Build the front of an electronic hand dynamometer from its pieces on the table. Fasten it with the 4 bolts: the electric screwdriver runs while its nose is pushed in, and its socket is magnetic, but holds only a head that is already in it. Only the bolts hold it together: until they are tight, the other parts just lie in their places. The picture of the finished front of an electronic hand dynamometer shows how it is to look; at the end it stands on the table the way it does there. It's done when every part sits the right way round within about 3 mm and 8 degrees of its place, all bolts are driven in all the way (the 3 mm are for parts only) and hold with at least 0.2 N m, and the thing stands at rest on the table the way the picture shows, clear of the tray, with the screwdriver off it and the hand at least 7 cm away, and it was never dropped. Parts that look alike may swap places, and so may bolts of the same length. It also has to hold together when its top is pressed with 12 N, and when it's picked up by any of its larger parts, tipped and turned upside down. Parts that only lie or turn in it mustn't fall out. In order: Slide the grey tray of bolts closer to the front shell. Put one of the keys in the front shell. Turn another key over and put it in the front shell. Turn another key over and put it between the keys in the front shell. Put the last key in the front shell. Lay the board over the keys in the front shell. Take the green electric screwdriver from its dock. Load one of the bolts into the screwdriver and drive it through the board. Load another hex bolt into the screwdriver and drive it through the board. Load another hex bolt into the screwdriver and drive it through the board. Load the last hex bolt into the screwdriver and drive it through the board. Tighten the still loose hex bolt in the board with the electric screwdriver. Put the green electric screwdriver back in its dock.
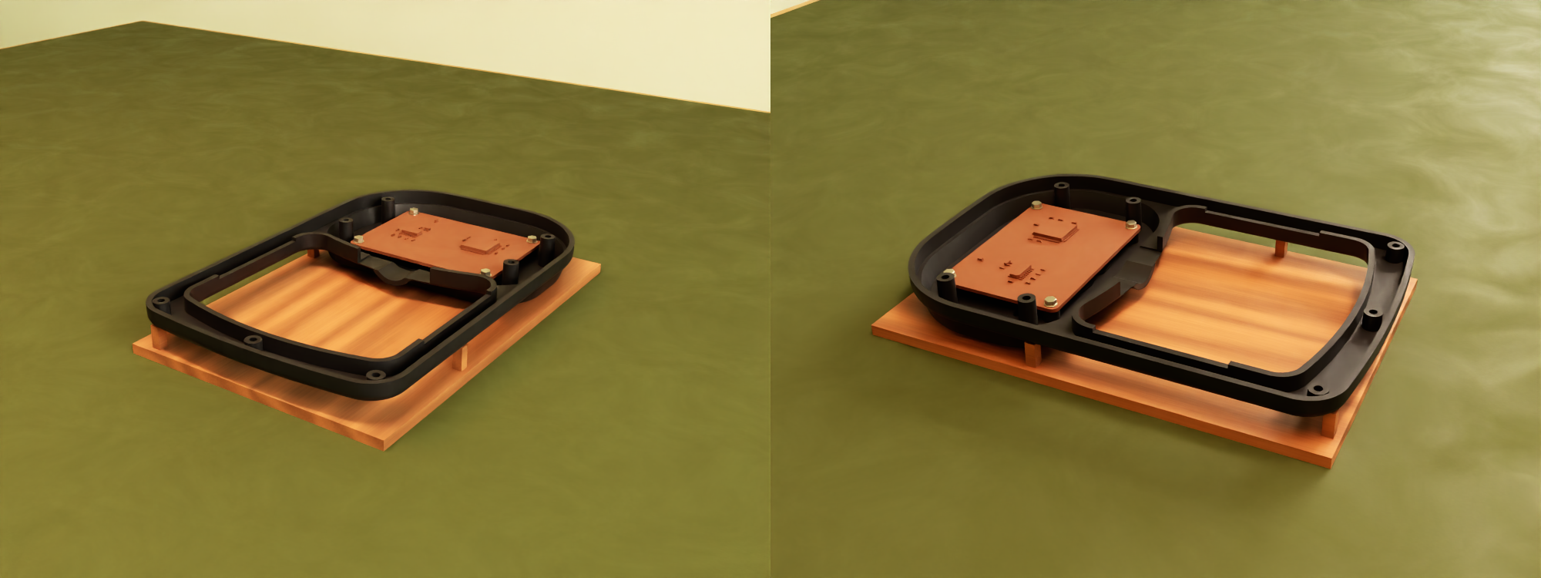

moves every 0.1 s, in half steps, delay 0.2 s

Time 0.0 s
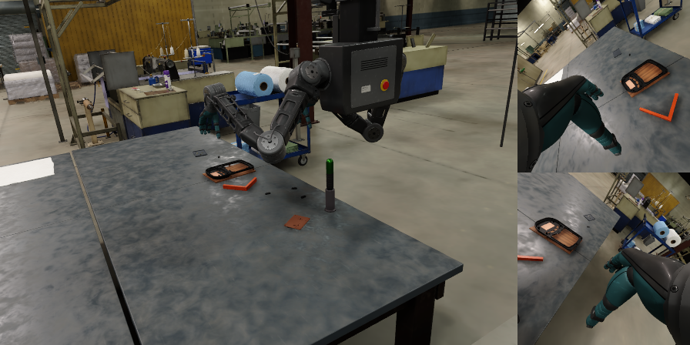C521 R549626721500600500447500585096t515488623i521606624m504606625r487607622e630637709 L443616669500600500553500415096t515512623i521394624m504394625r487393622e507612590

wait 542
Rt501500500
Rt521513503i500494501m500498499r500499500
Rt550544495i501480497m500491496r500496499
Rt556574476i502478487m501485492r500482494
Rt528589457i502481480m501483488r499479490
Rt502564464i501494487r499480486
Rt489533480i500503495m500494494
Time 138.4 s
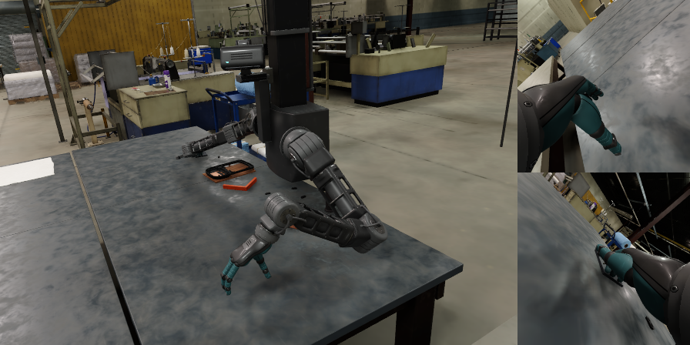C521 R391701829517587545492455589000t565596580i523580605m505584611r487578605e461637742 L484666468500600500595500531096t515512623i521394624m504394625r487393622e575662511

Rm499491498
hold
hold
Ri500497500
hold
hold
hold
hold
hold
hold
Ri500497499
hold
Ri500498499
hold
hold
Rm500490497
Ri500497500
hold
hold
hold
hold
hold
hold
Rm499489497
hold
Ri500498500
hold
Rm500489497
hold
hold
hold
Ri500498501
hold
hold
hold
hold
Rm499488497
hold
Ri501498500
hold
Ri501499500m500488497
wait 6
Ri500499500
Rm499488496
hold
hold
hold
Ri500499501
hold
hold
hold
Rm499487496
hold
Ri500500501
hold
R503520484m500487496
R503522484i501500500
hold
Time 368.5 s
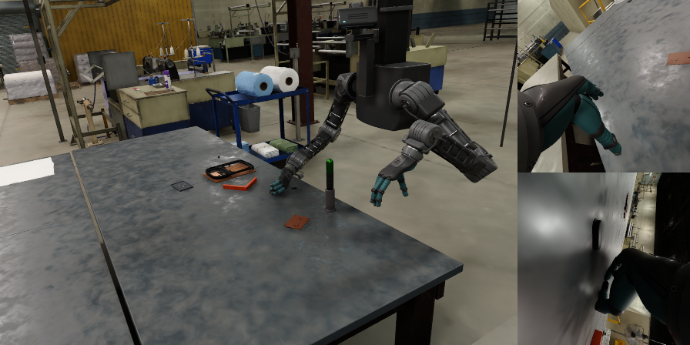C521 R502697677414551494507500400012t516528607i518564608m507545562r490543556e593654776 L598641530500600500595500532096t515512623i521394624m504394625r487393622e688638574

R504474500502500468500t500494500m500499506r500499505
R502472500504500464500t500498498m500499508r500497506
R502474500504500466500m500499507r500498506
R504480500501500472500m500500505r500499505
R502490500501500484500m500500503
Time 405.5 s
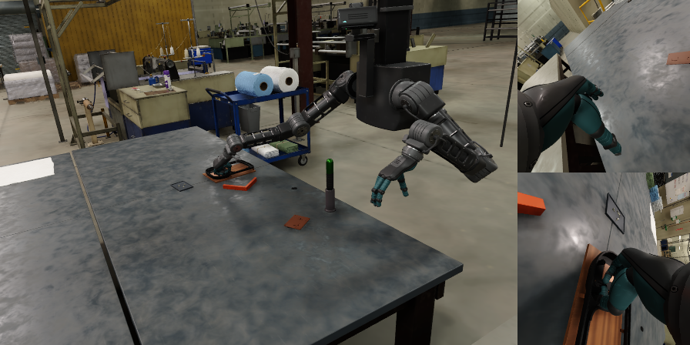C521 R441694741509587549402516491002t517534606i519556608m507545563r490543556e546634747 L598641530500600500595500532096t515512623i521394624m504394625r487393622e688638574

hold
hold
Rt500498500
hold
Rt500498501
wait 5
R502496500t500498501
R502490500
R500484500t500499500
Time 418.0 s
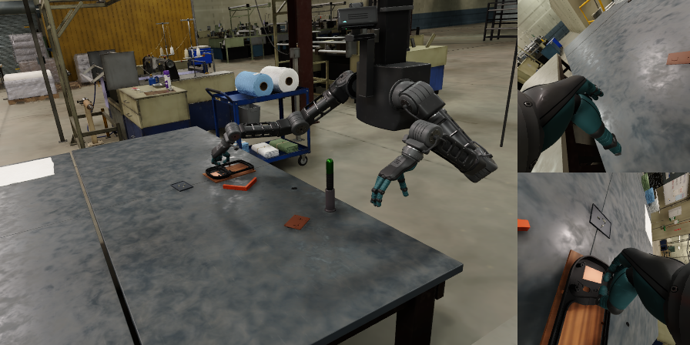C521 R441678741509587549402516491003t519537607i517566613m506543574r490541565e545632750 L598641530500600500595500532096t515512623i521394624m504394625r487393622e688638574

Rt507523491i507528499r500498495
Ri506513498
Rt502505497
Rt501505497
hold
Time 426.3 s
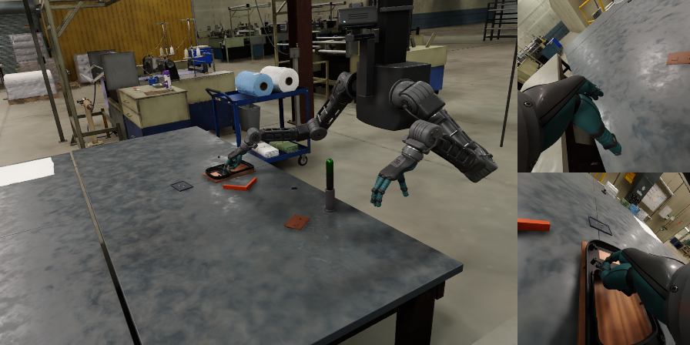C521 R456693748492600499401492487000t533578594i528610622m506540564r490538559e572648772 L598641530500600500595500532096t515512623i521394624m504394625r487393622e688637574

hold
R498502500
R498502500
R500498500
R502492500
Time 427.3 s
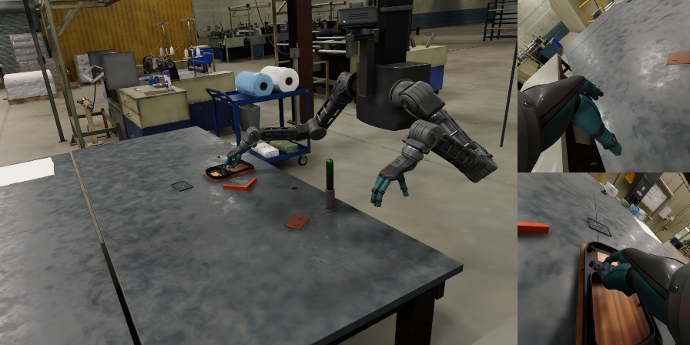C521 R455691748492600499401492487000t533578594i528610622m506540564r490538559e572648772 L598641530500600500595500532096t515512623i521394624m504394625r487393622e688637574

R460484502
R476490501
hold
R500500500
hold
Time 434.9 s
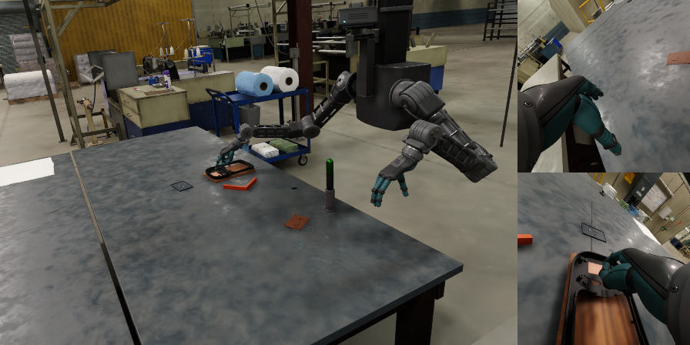C521 R446686748492600499401492487000t533578594i528610622m506540564r490538559e563643769 L598641530500600500595500532096t515512623i521394624m504394625r487393622e688637574

R500486500
hold
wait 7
Li499500500m500504500
Li498500500m500524497r500516501
Li496500500m501550480r500543492
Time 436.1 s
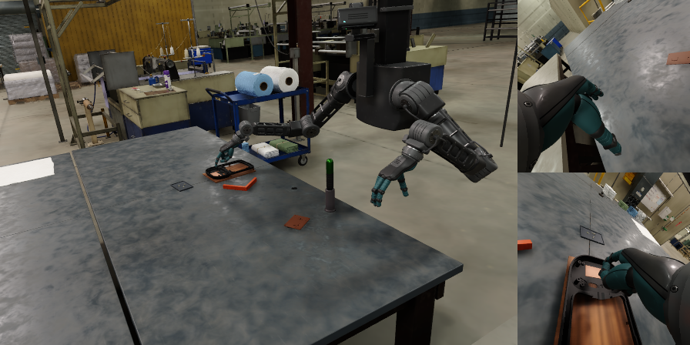C521 R446682748492600499401492487000t533578594i528610622m506540564r490538559e563643769 L598641530500600500595500532096t515512623i521394624m504394625r487393622e688637574

Li495500500m502554456r502561465
Lm502533457r503547448
Lm501511475r502521459
Lm500502493
Lm500501495r500500494
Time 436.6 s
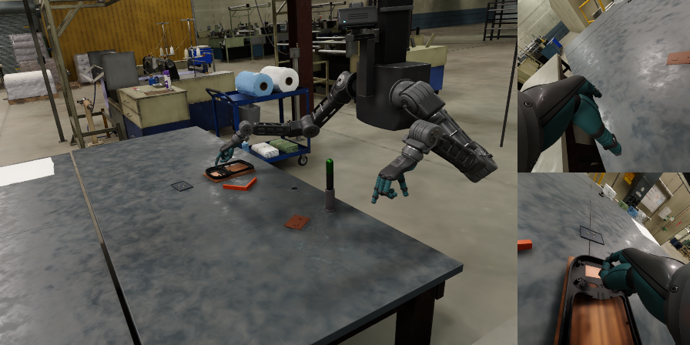C521 R446682748492600499401492487000t533578594i528610622m506540564r490538559e563643769 L598641530500600500595500532072t515512623i516396624m506454585r489457588e688637574

Lr500499496
hold
hold
hold
R500498500
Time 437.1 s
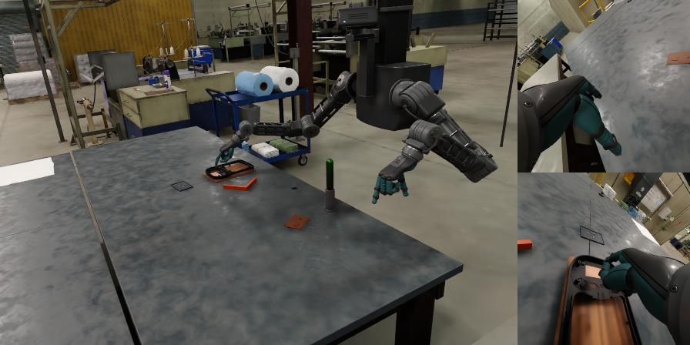C521 R446682748492600499401492487000t533578594i528610622m506540564r490538559e563643769 L598641530500600500595500532071t515512623i515396624m506456574r490460566e688637574

hold
R500496500
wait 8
B500500499
B502501496
B504501489
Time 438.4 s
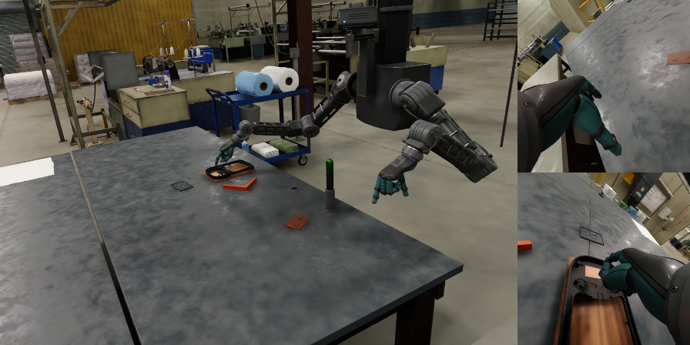C521 R446681748492600499401492487000t533578594i528610622m506540564r490538559e563643770 L598641530500600500595500532071t515512623i515396624m506456574r490460566e688637574

R498500498 B508501482
B511502474
B514503468
B516504461
B519506455
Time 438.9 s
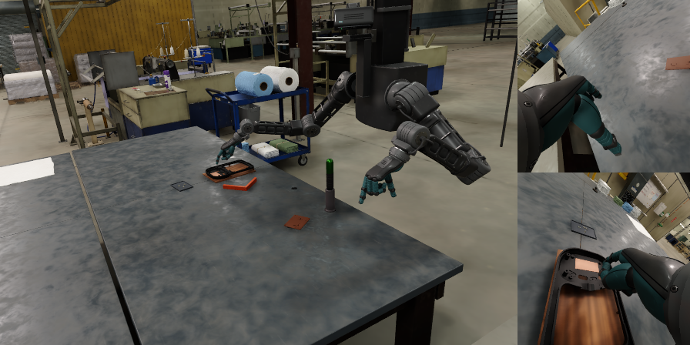C521 R447681758492600499401492493000t533578594i528610622m506540564r490538559e564643772 L585641531500600500596500526071t515512623i515396624m506456574r490460566e680637571

B522507449
B526508443
B529510438
B531513433
B532516428
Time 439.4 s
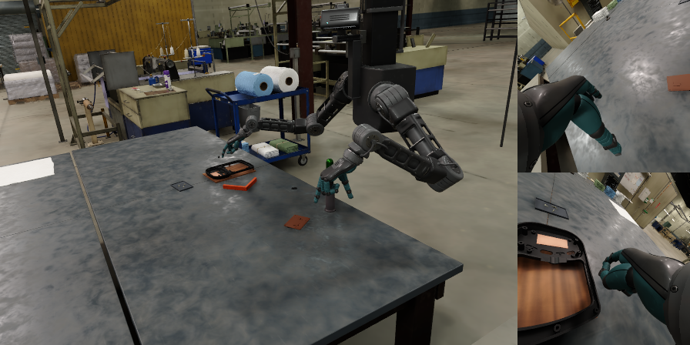C521 R454681785492600501401492511000t533578594i528610622m506540564r490538559e571643777 L549641537500600500600500509071t515512623i515396624m506456574r490460566e651637559

B534519424
B536522421
B537526419
B536529416
B535532414
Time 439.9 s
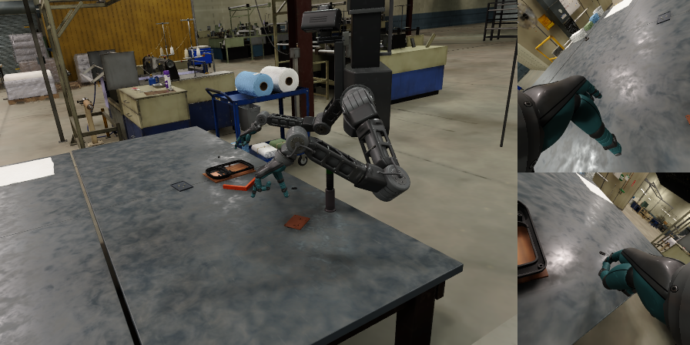C521 R472681817492600503408492538000t533578594i528610622m506540564r490538559e582643779 L496641553500600500598500481071t515512623i515396624m506456574r490460566e603637548

B534535413
B533537412
B530539412
B527540413
B524541414
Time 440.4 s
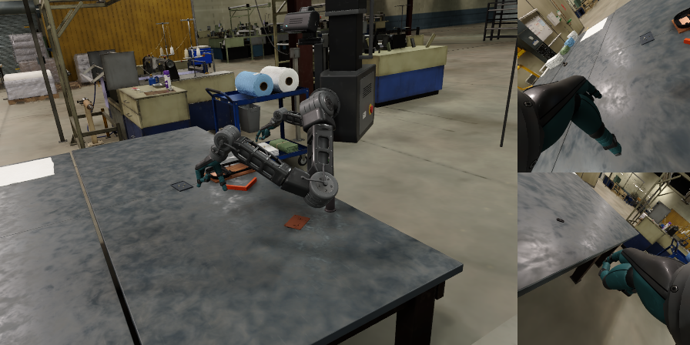C521 R503681840493600505424491564000t533578594i528610622m506540564r490538559e596643770 L444641581500600500588500452071t515512623i515396624m506456574r490460566e544637543

B520541416
B516541418
B514539421
B511537424
B507535429
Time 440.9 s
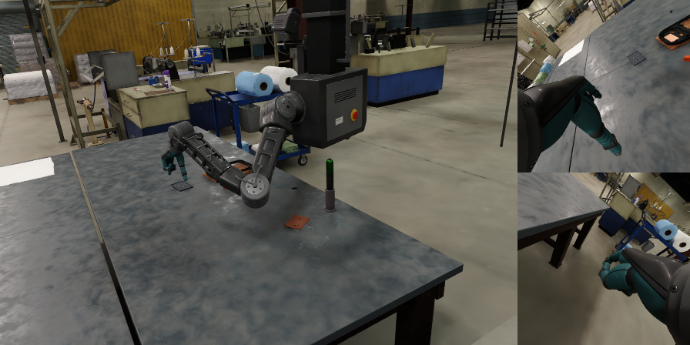C521 R543681844495600507447492584000t533578594i528610622m506540564r490538559e610643749 L408641615500600500569500427071t515512623i515396624m506456574r490460566e491637550

B505532433
B504529438
B502526443
B500523449
B499520455
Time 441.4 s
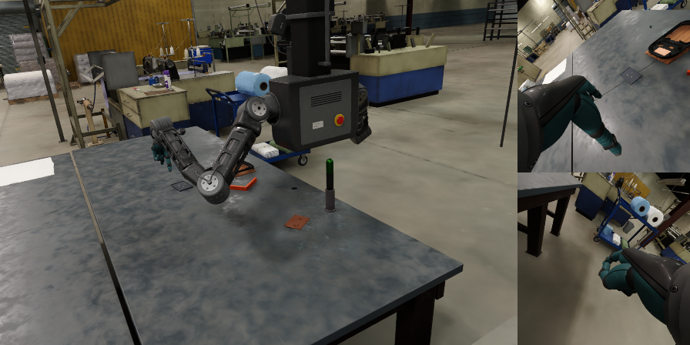C521 R578681835497600508470491595000t533578594i528610622m506540564r490538559e619643726 L391641646500600500549500413071t515512623i515396624m506456574r490460566e454637564

B499517461
B499513468
B499510475
B499507482
B499505488
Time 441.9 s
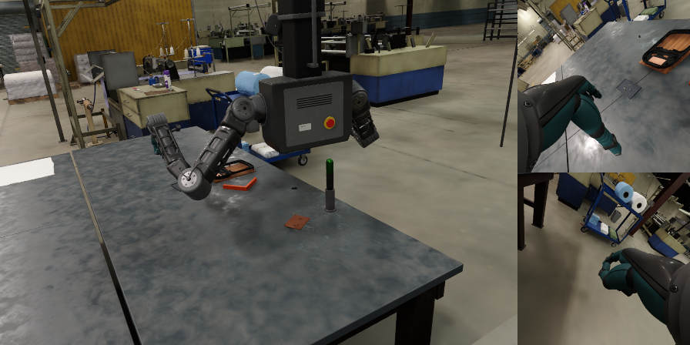C521 R599681824498600508484491598000t533578594i528610622m506540564r490538559e624643709 L386641664500600500536500407071t515512623i515396624m506456574r490460566e435637575

hold
hold
hold
hold
hold
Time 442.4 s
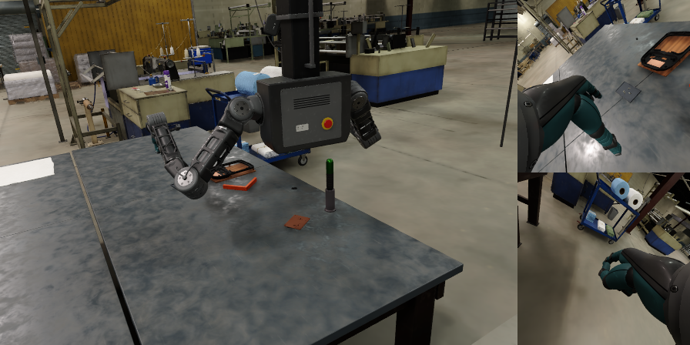C521 R603681821499600508487492599000t533578594i528610622m506540564r490538559e625643705 L386641668500600500533500406071t515512623i515396624m506456574r490460566e431637578

hold
hold
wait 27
L508502500500502500500t500491501i500509501
L526508505500510498500t500488501i500512501
L550516508498518498500t500487500i500510500
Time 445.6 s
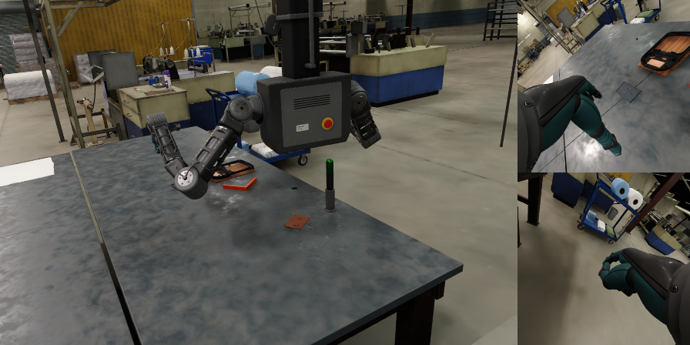C521 R603681821499600508487492599000t533578594i528610622m506540564r490538559e625643705 L386641668500600500533500406071t515512623i515396624m506456574r490460566e431637578

L571526513496528496500t500489496i500505498
L585532516496532496500t500489490i500508489
L591534516496536494500t501488484i501512482
L593534514496536494500t501490486i501510484
L593532516496536494500t501489492i501509492
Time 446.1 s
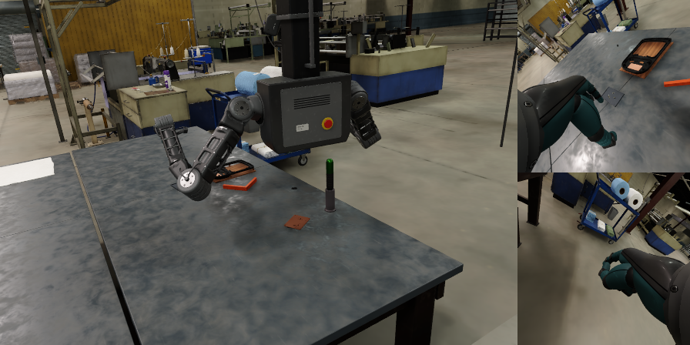C521 R603681821499600508487492599000t533578594i528610622m506540564r490538559e625643705 L400646670502600498515498401043t515492620i515413623m506456574r490460566e435639576

L593530516496536494500t499497497i500503498
L594528512496538494500t500498500
L596530511496538494500t500495499i501505499m500500499r500500498
L596530513496536494500t501487497i502512496m500500497r500500497
L595530517498536494500t502482494i503517493m500500497r500500497
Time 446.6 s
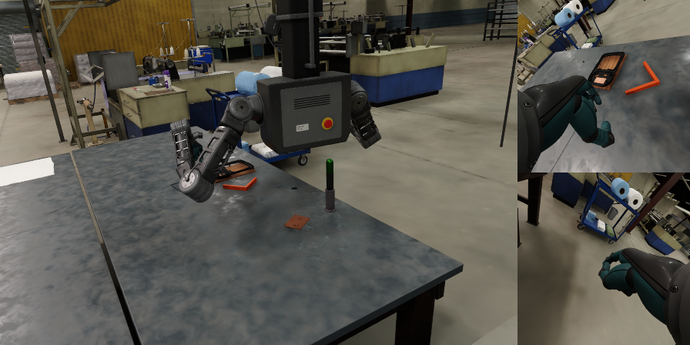C521 R603681821499600508487492599000t533578594i528610622m506540564r490538559e625643705 L425654674505600493482494402025t516481607i516426607m506456574r490460566e436639575

L593530516498536494500t500503501i499497502m500500501r500500501
L593532514496536494500
L593536514496536496500
L595536517496536494500m500500501r500500501
L595534517496538494500i500499500e485518553
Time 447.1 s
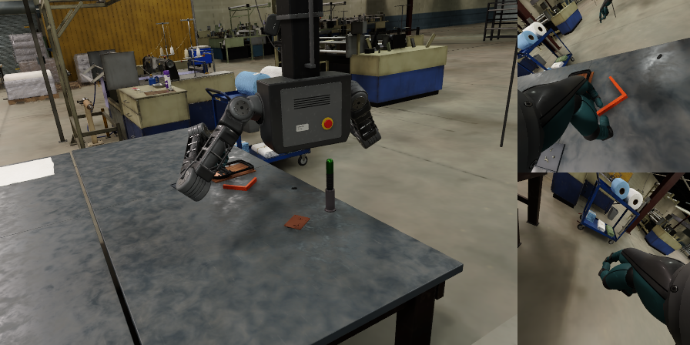C521 R603681821499600508487492599000t533578594i528610622m506540564r490538559e625643705 L450663677507599488450492414015t517474606i517432607m506457573r490460565e432639578

L595534517496538494500
L595536517498536494500
L595536515498536494500
L595532515496536494500e527546569
L595532517496536494500
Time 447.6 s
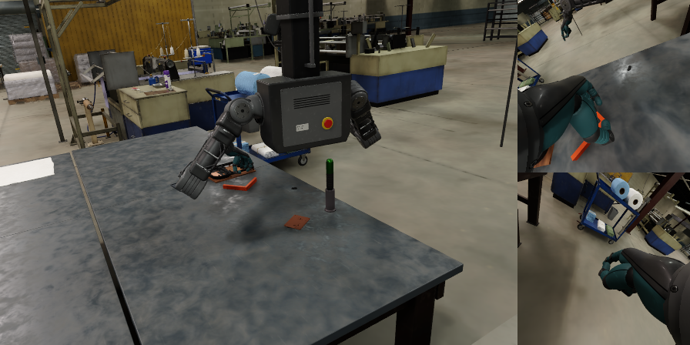C521 R603681821499600508487492599000t533578594i528610622m506540564r490538559e625642705 L475672681506598482424492435020t517478607i517428608m506457574r490460566e429643593

L597532519496536494500
L595534517496536494500
L594534512496536494500
L594534510496536494500e557528565
L596534511496536494500
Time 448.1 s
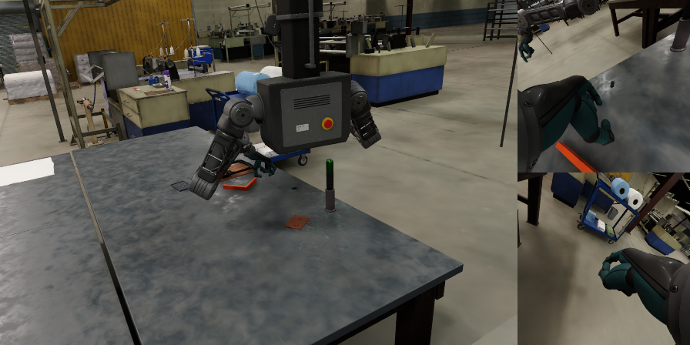C521 R603681821499600508487492599000t533578594i528610622m506540564r490538559e625643705 L500681685503597477407495464020t517478607i517428608m506457574r490460566e438654612

L596532513498536494500
L587532514498534496500
L573528513498528496500
L554520509498520496500
L534510506500512498500
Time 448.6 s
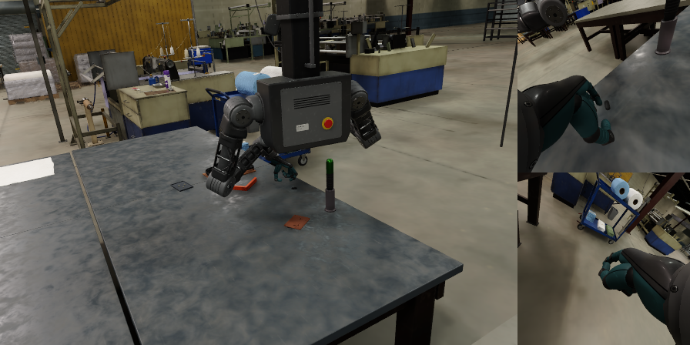C521 R603681821499600508487492599000t533578594i528610622m506540564r490538559e625643705 L522689687500596473400498493020t517478607i517428608m506457574r490460566e453660630

L516504503500506500500
hold
hold
hold
hold
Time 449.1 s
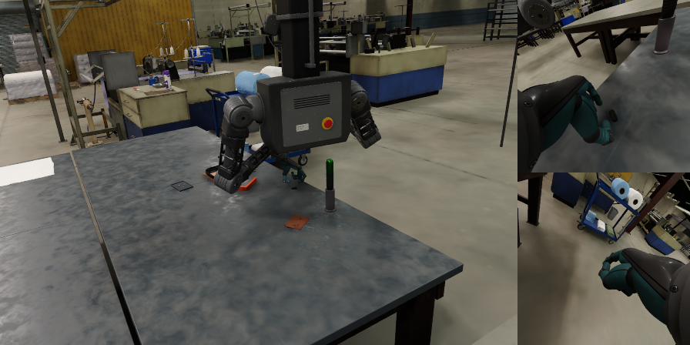C521 R603681821499600508487492599000t533578594i528610622m506540564r490538559e625643705 L533693689498596472400500507020t517478607i517428608m506457574r490460566e458660636

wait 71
L500502498
L500504494
L500504492
L500506490
L500506490500498498500
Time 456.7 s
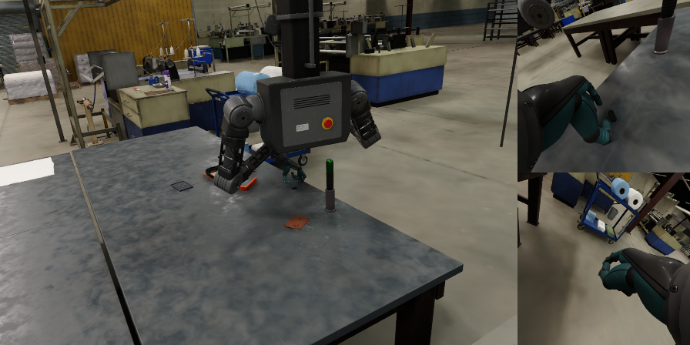C521 R603681821499600508487492599000t533578594i528610622m506540564r490538559e625643705 L533693689498596472400500507020t517478607i517428608m506457574r490460566e458660636

L498506490
L498506490
L500506490
L502508492
L500508494
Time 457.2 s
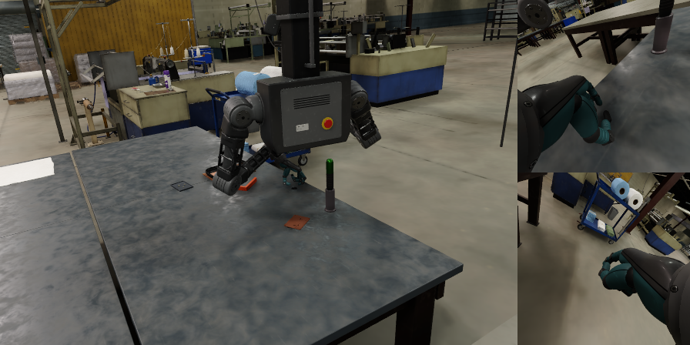C521 R603681821499600508487492599000t533578594i528610622m506540564r490538559e625643705 L532695686499596472400501506020t517478607i517428608m506457574r490460566e457661633

L500510496
L500510498
L500510500
L500506500
L500506500
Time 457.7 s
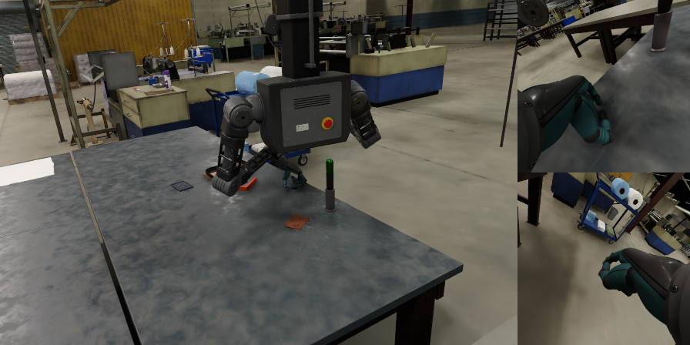C521 R603681821499600508487492599000t533578594i528610622m506540564r490538559e625643705 L533697685499596472400501506020t517478607i517428608m506457574r490460566e457661632

hold
L500504502
L500504502
L500504502
L500500500
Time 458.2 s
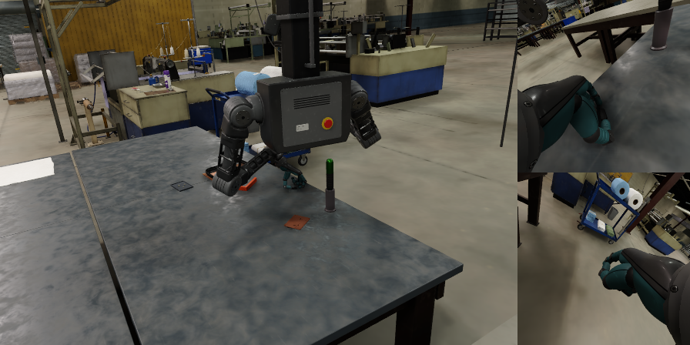C521 R603681821499600508487492599000t533578594i528610622m506540564r490538559e625643705 L533698685499596472400501506020t517478606i517428608m506457574r490460566e457661631

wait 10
L500504500
hold
hold
Lt500495500i500505500
hold
Li501505500
Li501505500
Li501505500
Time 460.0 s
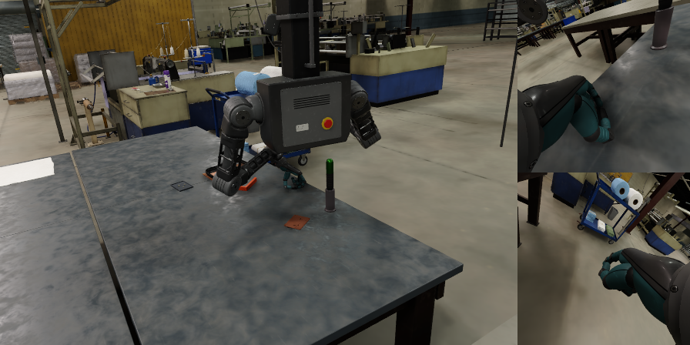C521 R603681821499600508487492599000t533578594i528610622m506540564r490538559e625643705 L532699685499596472400500506015t517475606i517433608m506457574r490460566e457661632

Lt500500501i500501500
Lt500499500i500502499m500500499
Lt499497499i500504498m500500497r500500497
Lt500495498i501506497
Lt500496498m500500497r500500497
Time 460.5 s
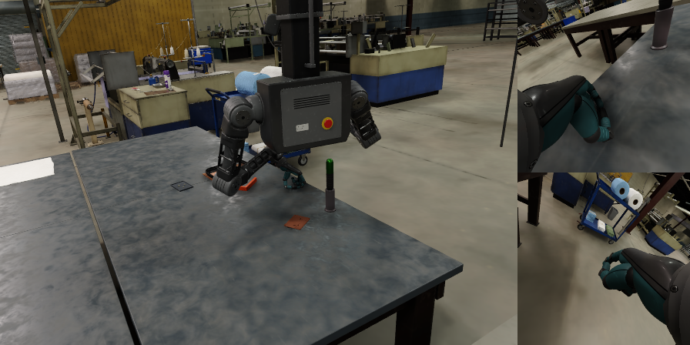C521 R603681821499600508487492599000t533578594i528610622m506540564r490538559e625643705 L533699685499596472400501506013t518474606i518435608m506457574r490460566e457661632

Lt500494498i501508497m500500497r500500497
Lm500500497
Lm500500497r500500497
Lm500500497r500499497
Lm500500497
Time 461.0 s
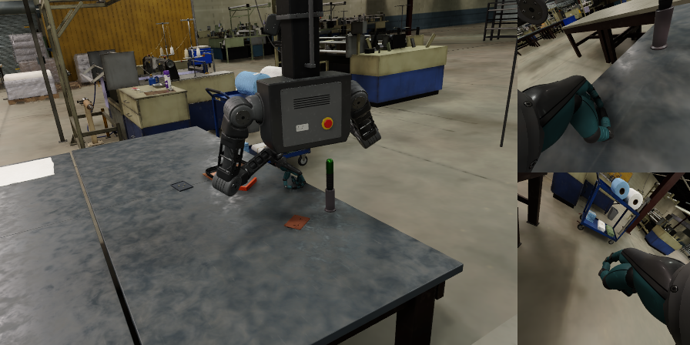C521 R603681821499600508487492599000t533578594i528610622m506540564r490538559e625643705 L533698685499596473400501506013t518473607i517435608m506456568r490460561e457661632

Lm500500497r500499498
Lr500499498
Lm500499498
Lr500499499
L500502500m500499499r500499499
L502500500
L502498500504504498500
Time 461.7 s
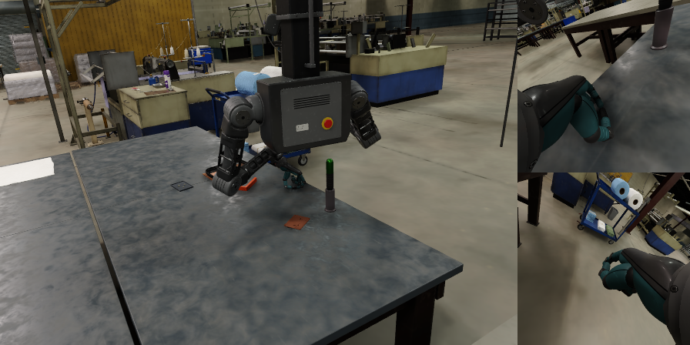C521 R603681821499600508487492599000t533578594i528610622m506540564r490538559e625643705 L533698685499596472400501506013t518473607i517435608m506455563r490457556e457661632

L502498498514508497500t499494497
L502496498524514493500
L500498496530518491500
L502498498530518491500
L502496498532518492500
L504496500532520492500
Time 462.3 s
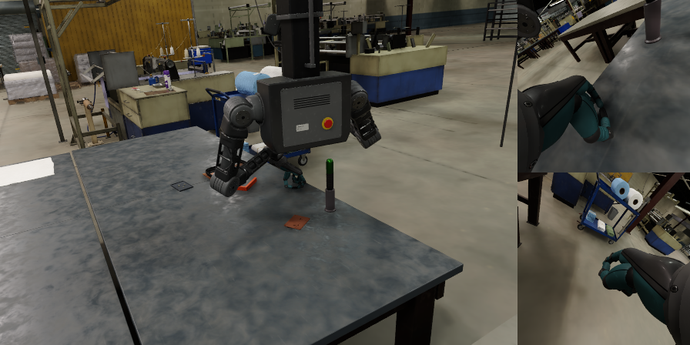C521 R603681821499600508486492599000t533578594i528610622m506540564r490538559e625643705 L533698686501599487401503515013t517473607i517435608m506455563r490457556e454660630

L502498498532520492500
L502498500532520492500
L500498500532518492500
L502498498532518492500
L502500498531520489500
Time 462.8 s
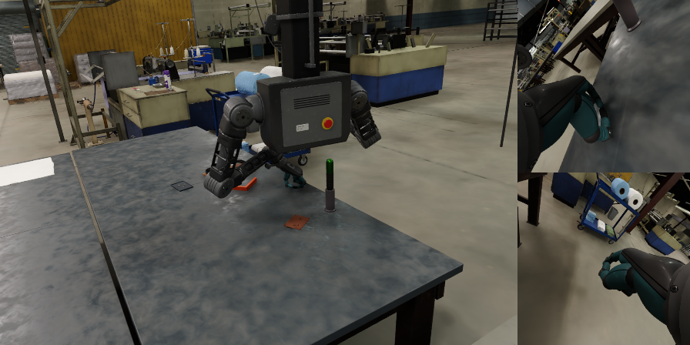C521 R603681821499600508486492599000t533578594i528610622m506540564r490538559e625643705 L534697686509598516406503534013t517473607i517435608m506455563r490457556e449659625

L500500500531520485500
L498502500529518481500
L498502500527518479500
L500502500527520479500
L500502502527520479500
